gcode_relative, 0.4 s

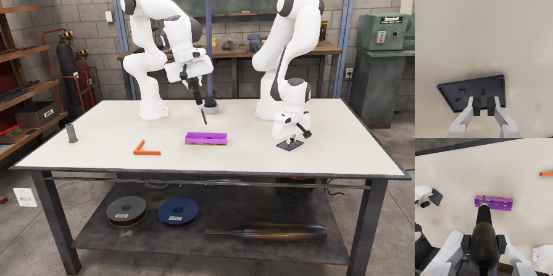R 509 0 322, 0 23 -97, -7 -97 -23, 35. L 474 434 40, -1 0 -100, 59 -81 -1, 10. Camera 1770 240 674, -89 -14 -43, -13 99 -5

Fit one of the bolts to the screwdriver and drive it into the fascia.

T1 G91 G1 X0.0 Y0.0 Z0.0 A0.0 B0.0 C0.0 S0.3
T2 G91 G1 X0.1 Y0.2 Z-3.5 A-0.2 B0.1 C0.9 S9.8
